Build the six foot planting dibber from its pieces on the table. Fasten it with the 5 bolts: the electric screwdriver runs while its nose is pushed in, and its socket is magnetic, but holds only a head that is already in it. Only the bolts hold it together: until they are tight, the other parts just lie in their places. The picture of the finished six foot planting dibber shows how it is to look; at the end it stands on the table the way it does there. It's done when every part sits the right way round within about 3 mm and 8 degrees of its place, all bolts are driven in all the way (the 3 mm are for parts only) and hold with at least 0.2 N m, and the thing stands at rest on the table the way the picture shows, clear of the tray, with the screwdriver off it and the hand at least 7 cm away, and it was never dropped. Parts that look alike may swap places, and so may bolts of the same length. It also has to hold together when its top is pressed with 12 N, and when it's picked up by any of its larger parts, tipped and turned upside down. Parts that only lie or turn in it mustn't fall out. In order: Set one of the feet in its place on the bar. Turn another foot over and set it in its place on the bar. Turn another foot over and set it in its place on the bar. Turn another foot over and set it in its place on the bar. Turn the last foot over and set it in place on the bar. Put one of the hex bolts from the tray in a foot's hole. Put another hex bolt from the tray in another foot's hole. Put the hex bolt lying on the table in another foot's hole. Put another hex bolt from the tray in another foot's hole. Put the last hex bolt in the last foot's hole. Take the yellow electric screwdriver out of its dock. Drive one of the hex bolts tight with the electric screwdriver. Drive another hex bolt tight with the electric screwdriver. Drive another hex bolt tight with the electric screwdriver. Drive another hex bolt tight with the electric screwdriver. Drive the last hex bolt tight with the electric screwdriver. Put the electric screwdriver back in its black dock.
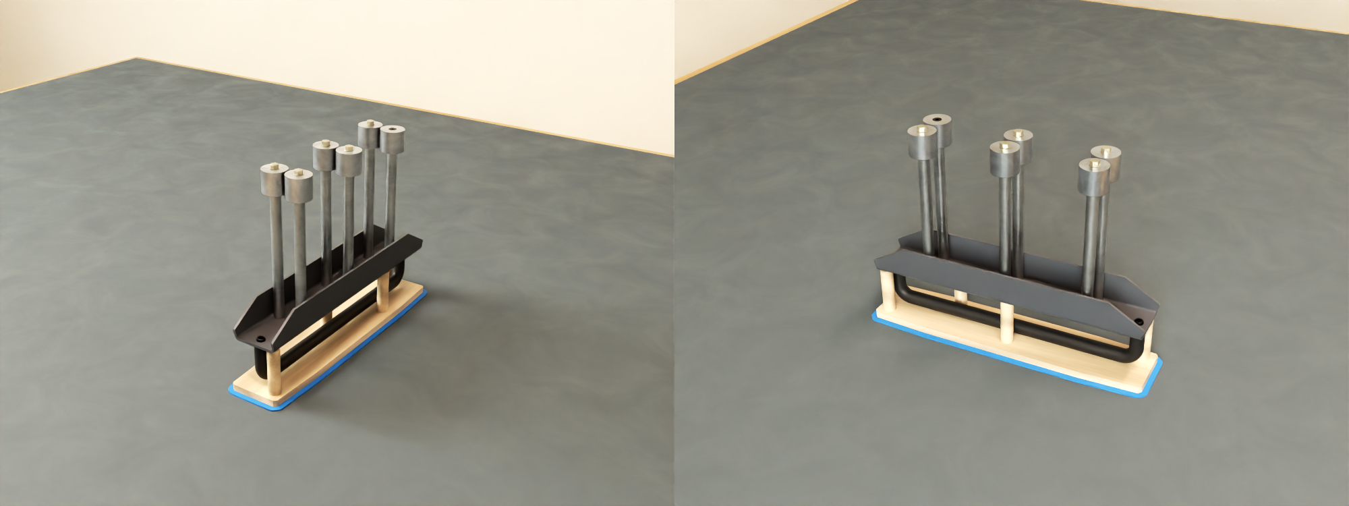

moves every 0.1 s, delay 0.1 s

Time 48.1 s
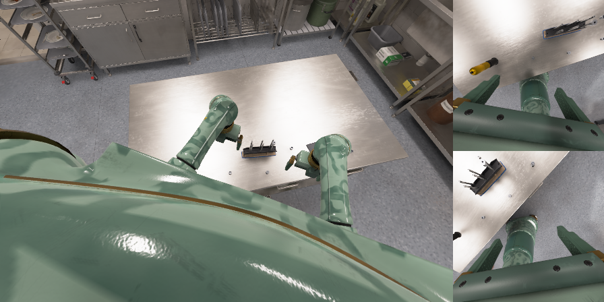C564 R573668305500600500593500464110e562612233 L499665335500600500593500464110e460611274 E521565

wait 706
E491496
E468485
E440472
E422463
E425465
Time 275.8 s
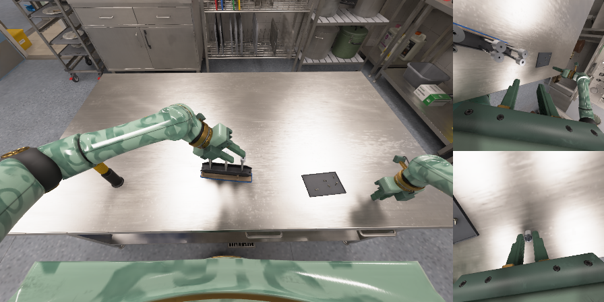C554 R643667313499600500600501500018e628574252 L511616324575566500566425501035e405581288 E500555

L507495489500500480500
L507494488500500480500
L507494488500500480500
L508494489500500480500
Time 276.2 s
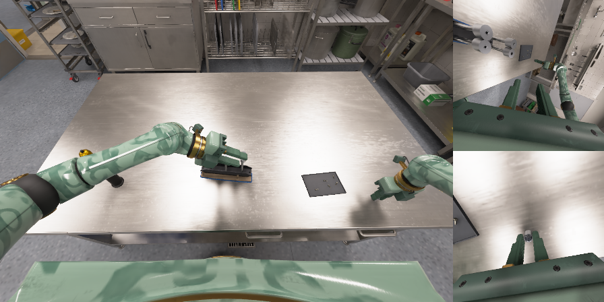C554 R643667313499600500600501500018e628574252 L514614320590543500543410501032e404591278 E500555

L508494489500500480500
L507494489500500480500
L506494490501500482500
L505495491501500484500
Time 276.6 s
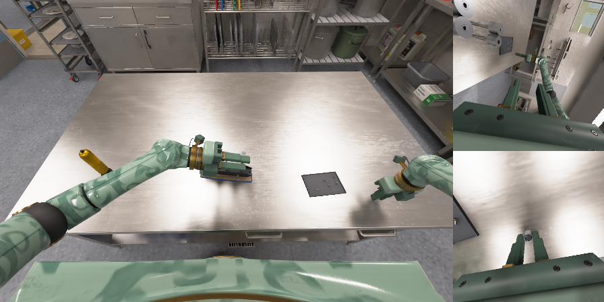C554 R643667313499600500600501500018e628574252 L516611316599513501513401500032e408601267 E500555

L504495494500500488500
L502496496500500492500
L501497498500500496500
hold
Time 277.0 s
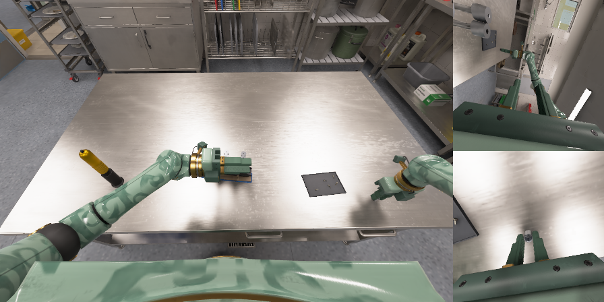C554 R643667313499600500600501500018e628574252 L517610314600501501501400500032e412605262 E500555

hold
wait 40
R499496500
R497492500500500501500
R493485500500500504500
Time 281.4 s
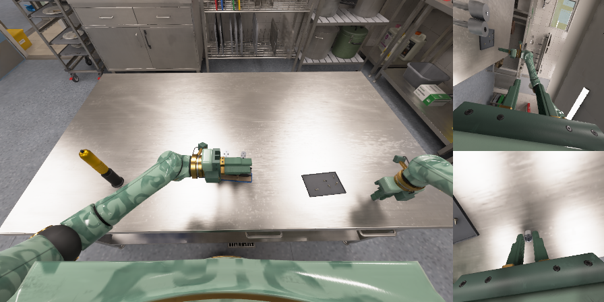C554 R643666313499600500600501500018e629573252 L518610314600500501500400500032e412605262 E500555

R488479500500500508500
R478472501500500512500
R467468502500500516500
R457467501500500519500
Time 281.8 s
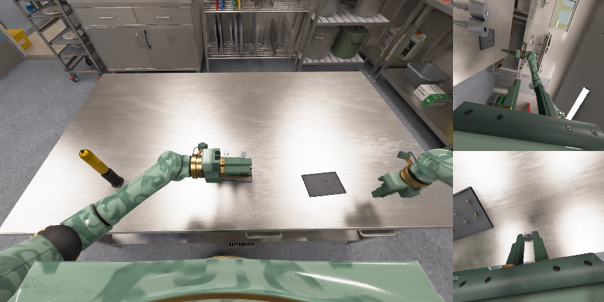C554 R636657313487599500599513500018e632568249 L517610314600500501500400500032e412605262 E500555

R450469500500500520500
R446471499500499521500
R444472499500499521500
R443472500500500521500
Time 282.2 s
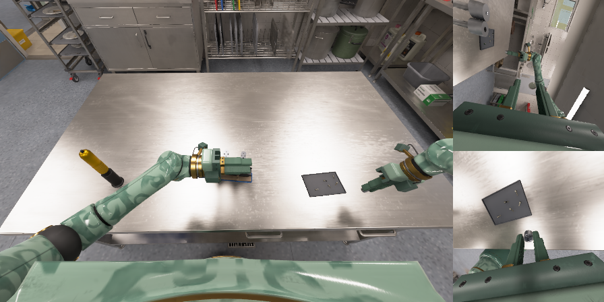C554 R613643313458591500591542501015e634563247 L518610314600500501500400500032e413605262 E500555

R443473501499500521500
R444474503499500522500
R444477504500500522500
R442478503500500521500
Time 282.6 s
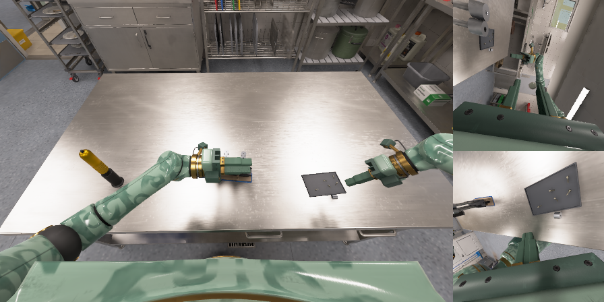C554 R593634314436577499577564500000e634565247 L518610314600500501500400500032e413605262 E500555

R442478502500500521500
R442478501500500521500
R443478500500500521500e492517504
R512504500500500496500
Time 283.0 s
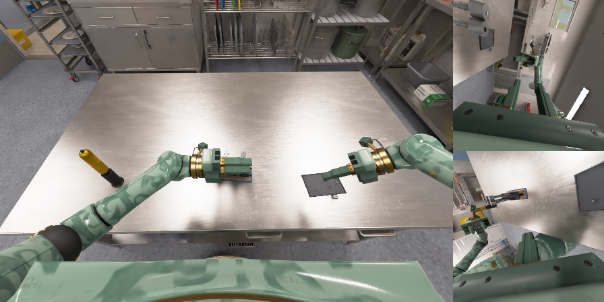C554 R569625314417556499556583500000e631571248 L518610314600500501500400500032e412605262 E500555

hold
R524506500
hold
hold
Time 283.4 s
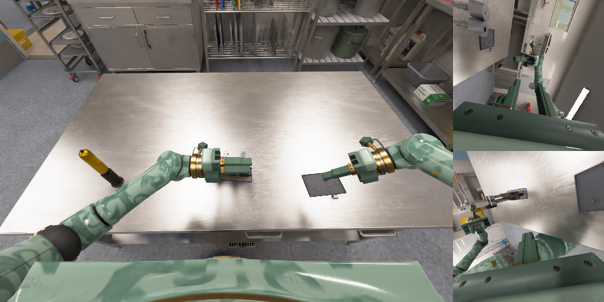C554 R575627314421561499561579500000e632568248 L517609314600500501500400500032e412605262 E500555

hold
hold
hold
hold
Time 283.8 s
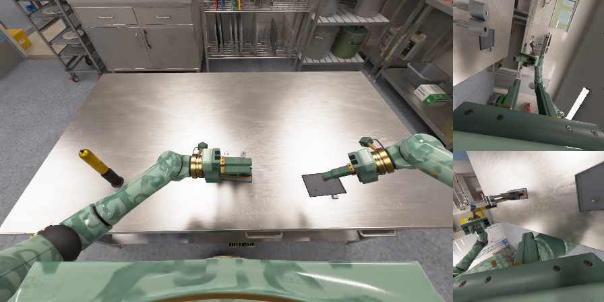C554 R575627314421562499562579500000e632568248 L518609314600500501500400500032e412605262 E500555

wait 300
R501500500499501499500
R502502500498502498500
R504505499497505497500
R506507498495507495514
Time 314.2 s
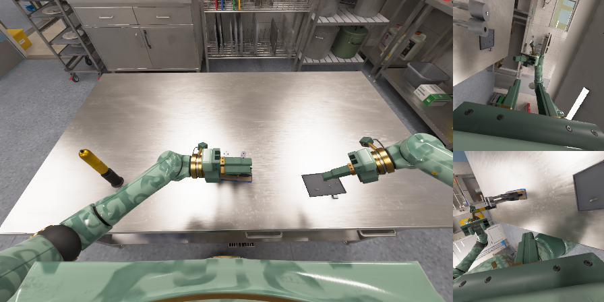C554 R576628314423563500563577496000e633567247 L518609314600500501500400500032e412605262 E500555

R509510497493510493506
R511511498491512492494
R512512498491513491500
R512511498491514491506
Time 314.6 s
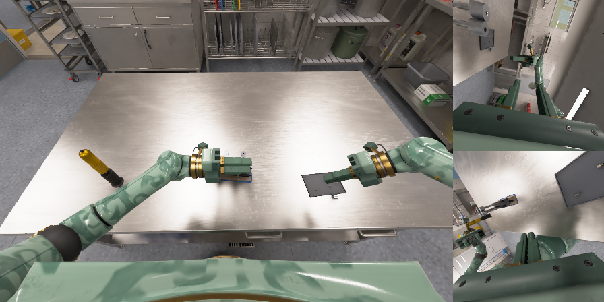C554 R580632314431572504569568476006e634564246 L518609314600500501500400500032e412605262 E500555

R512512497492515491500
R513511498492515491504
R513511498492515491500
R513511499493516491504
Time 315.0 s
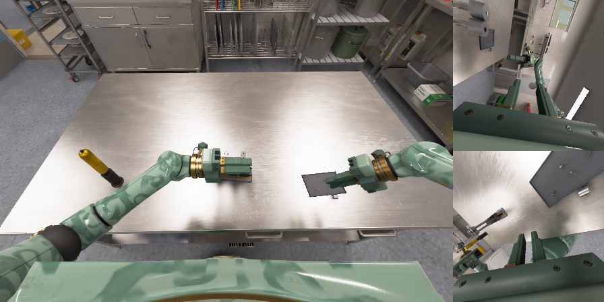C554 R585637313440580508570557456013e635561245 L518609314600500501500400500032e412605262 E500555

R513512498493516492500
R513512498494516492503
R513512498495516492500
R513512498495517492503
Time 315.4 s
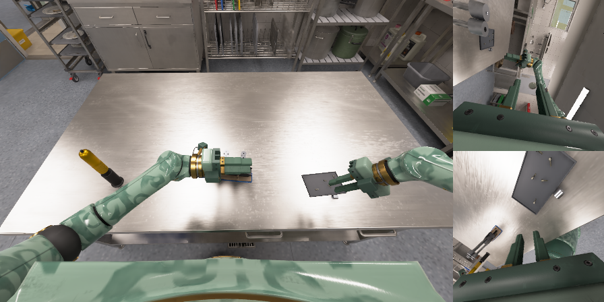C554 R590642312453587513563544436020e636559244 L518609314600500501500400500032e412605262 E500555

R514512497495517492500
R513510498496517493500
R512510498497518493500
R511511498497518493503
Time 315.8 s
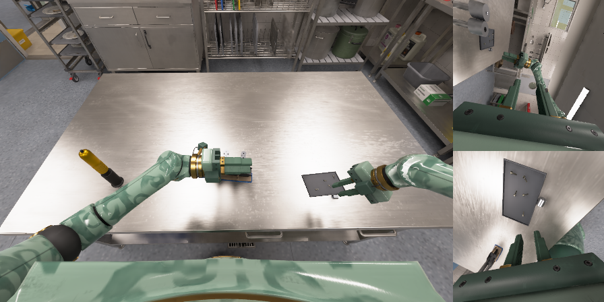C554 R596648312468593518547532418023e636558244 L518609314600500501500400500032e412605262 E500555

R511512499498518493500
R510514499498518493500
R509514500499518493500
R509514500499518494500
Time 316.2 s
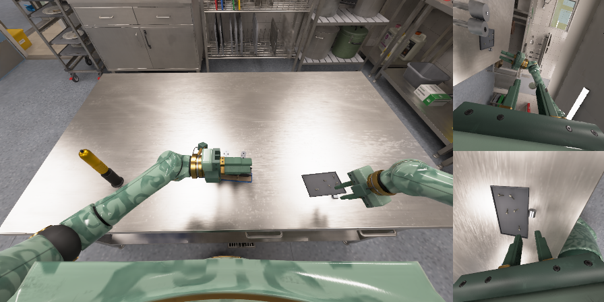C554 R600653311480596521530526408026e635561244 L518609314600500501500400500032e412605262 E500555

R508514501500518494500
R507514502500517494500
R505513503501515495500
R503512502501512496500
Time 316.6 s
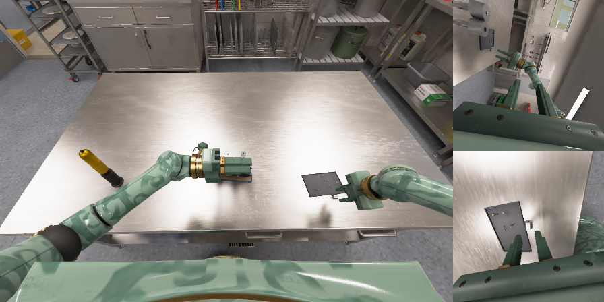C554 R604659312495597524506524403026e634566244 L518609314600500501500400500032e412605262 E500555

R502510501501508497500
R502507501500504498500
R501503501500502499500
R500501501
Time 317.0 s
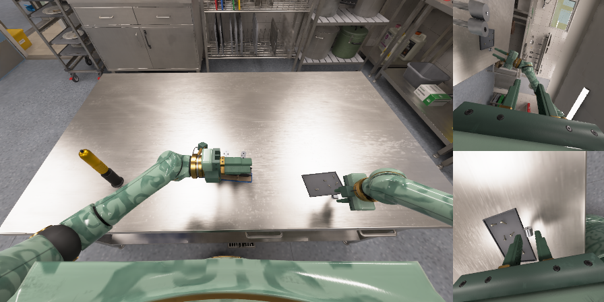C554 R604662313499597525499525403026e632570245 L518609314600500501500400500032e412605262 E500555

hold
hold
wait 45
R500501500
R500503500
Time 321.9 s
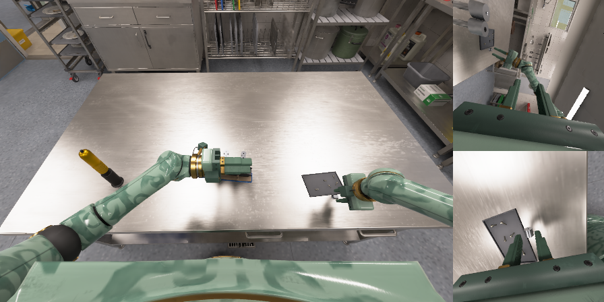C554 R605663313500597525499525403026e632570245 L518609314600500501500400500032e412605262 E500555

R499505501
R499505502
R500505502
R501505501
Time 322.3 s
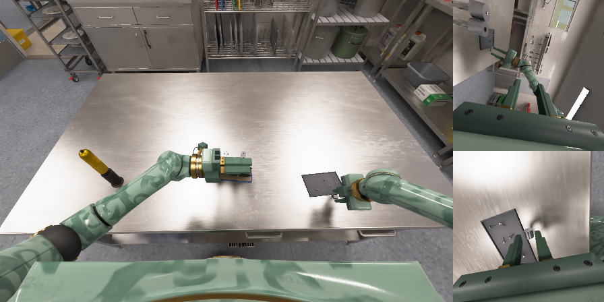C554 R604665314500597525499525403026e631572245 L518609314600500501500400500032e412605262 E500555

R501505501
R500505501
R500504501
R499504501
